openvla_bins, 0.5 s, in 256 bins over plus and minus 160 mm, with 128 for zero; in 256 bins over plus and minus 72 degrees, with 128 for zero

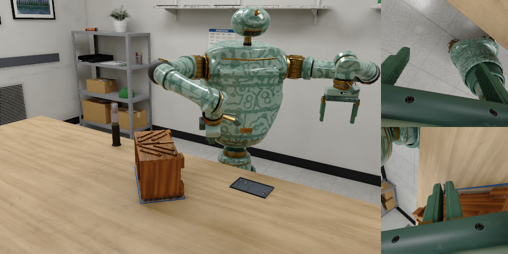R 76 44 1171, 2 59 81, -1 81 -59, 6. L 557 -30 1237, -2 95 32, -98 -8 17, 100. Base. Camera 626, 2 -95 -32

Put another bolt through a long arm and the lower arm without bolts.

74 113 109 119 148 178 0 128 128 128 128 128 128 231 128 128 128
